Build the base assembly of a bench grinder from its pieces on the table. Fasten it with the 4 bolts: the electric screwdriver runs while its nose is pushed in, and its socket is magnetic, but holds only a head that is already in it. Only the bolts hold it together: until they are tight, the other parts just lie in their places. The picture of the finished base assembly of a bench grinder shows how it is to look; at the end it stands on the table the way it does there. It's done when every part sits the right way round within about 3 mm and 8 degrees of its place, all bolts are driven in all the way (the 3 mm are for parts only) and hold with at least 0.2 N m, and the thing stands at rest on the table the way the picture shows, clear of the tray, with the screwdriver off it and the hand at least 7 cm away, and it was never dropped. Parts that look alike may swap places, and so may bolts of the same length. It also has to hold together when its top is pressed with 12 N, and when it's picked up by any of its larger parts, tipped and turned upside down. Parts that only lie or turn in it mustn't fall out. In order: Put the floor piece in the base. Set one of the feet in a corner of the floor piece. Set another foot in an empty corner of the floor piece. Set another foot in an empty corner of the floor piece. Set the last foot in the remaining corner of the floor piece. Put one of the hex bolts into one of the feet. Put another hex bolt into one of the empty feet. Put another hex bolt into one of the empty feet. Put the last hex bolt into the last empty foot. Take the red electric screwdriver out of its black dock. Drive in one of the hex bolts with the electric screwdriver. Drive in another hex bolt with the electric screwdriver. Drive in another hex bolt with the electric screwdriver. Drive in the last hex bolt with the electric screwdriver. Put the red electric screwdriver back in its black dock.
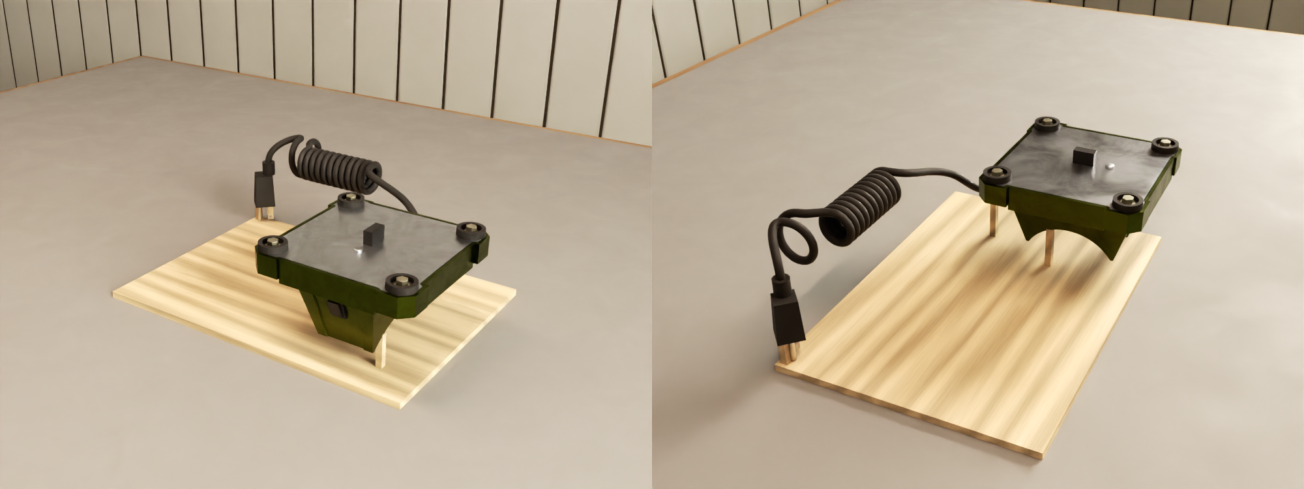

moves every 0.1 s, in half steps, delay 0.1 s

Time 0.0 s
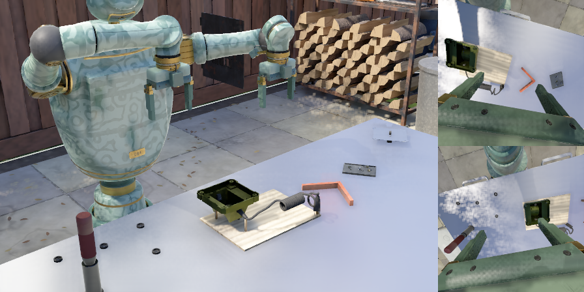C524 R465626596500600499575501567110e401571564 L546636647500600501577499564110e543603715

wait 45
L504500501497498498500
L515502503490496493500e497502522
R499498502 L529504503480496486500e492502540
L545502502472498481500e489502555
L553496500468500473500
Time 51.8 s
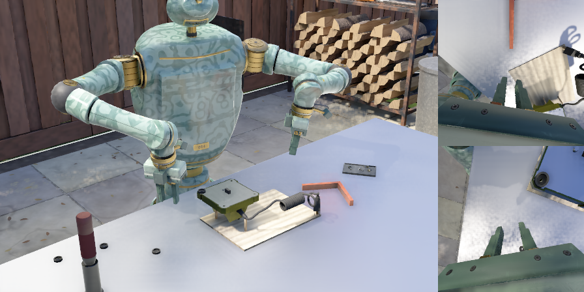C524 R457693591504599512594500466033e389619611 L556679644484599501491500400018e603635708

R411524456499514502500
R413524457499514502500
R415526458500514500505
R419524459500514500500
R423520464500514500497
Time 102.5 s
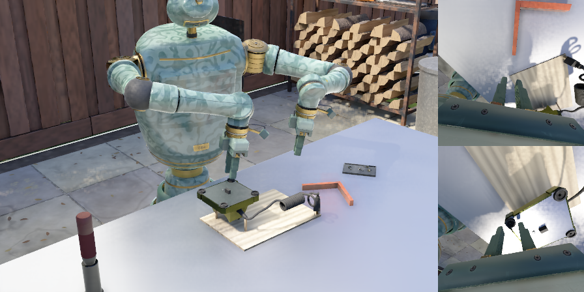C524 R508683622485599496533501405031e445614608 L563681648486599501500501400018e605636714

R501448503499500504500 L580526546503470492500
R501456503499500504500 L589526551503466492500
R500466500 L593526552504464491503
R500476500499500502500 L596530551504464491500
R499482502 L596534551501464491496
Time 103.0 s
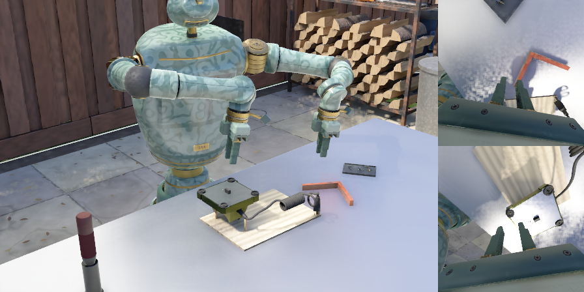C524 R508673622483598495533501405031e445607610 L588689660493600501531503405021e607634734

R499490502 L593534552501466491500
L590530550501466491500
L578524542500470493500
L564520537502476494500
L548514528501482496500
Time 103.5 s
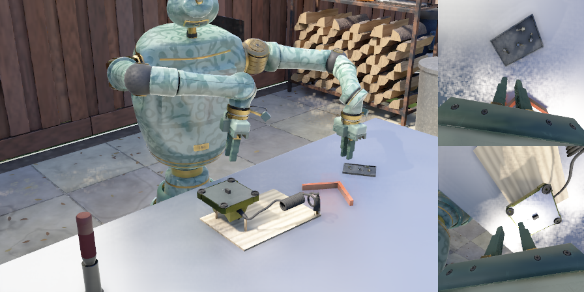C524 R508672622482598495533501405031e445606610 L611697672499600500557501418017e607631747

L534510521501486496503
L524506514499490497500
L515504510499492497496
L508500506
hold
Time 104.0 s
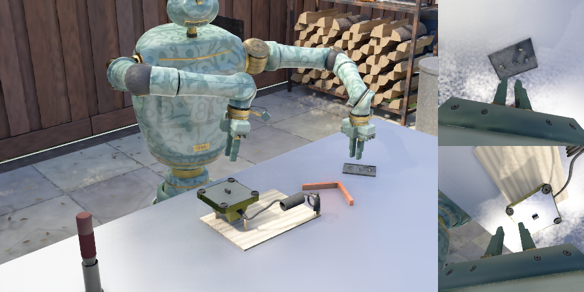C524 R508672622482598495533501405031e445606610 L618699676501600500564500423016e606630749

hold
hold
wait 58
L499500502500496500500
L499500502500492500500
L497500501500486500500
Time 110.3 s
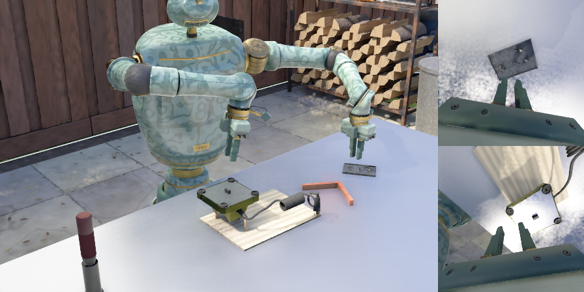C524 R508672622482598495533501405031e445606610 L618699676501600500566500425016e606630749

L496502502500480500500
L497504505500474500500
L498504506500468500500
L499504504500464500500
L499504504500462500500
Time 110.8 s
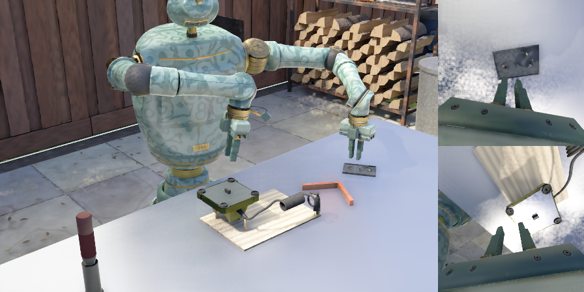C524 R508672622482598495533501405031e445606610 L618700677501600501583500445016e606630750

L498504506500462500500
L495506507500462500500
L495506507500462500500
L498506506500462500500
L499506504500462500500
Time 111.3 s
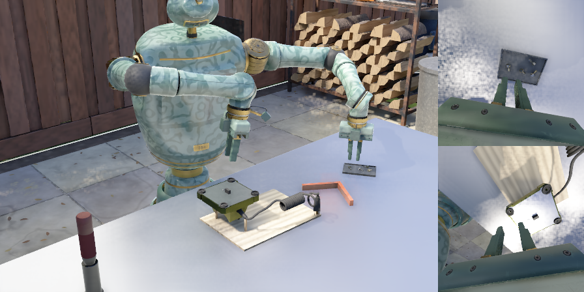C524 R508672622482598495533501405031e445606610 L618702680500600501598500481016e606630751

L498506506500462500500
L498504506500462500500
L498504506500464500500
L497504505500468500500
L498504503500474500500
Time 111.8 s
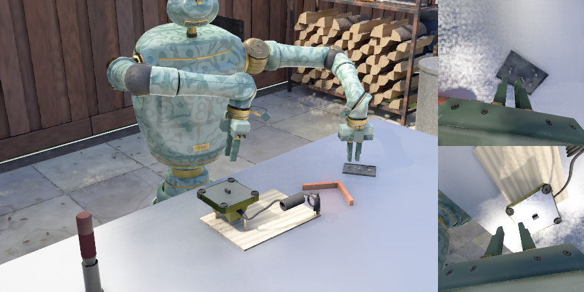C524 R508672622482598495533501405031e445606610 L619703682500600501599500511016e606630752

L499504502500480500500
L499508502500486500500
L499512502500492500500
L499512502
L497508501
